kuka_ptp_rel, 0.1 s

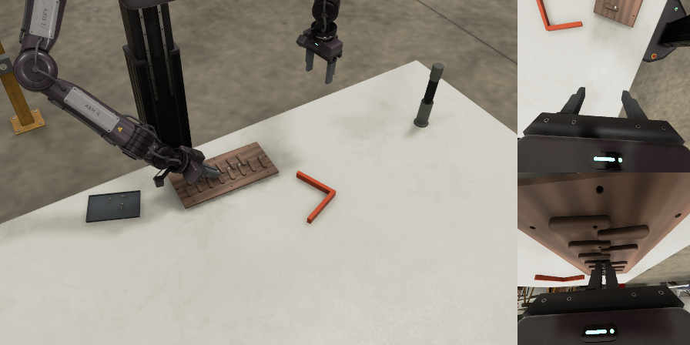R joints 38 36 -88 74 -25 12 24, 398 -28 33, 4 73 -69, -100 5 -1, 6. L joints 103 71 -122 115 -70 -5 52, 390 329 253, 0 0 -100, -98 -17 0, 68. Torso joints 882. Base. Camera 1350 -430 1148, -59 34 -74, 50 86 0

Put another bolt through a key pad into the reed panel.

R: PTP_REL {A1 0.05, A2 0.00, A3 0.01, A4 0.05, A5 -0.10, A6 -0.06, A7 0.08}
R: GRIP(20.1)
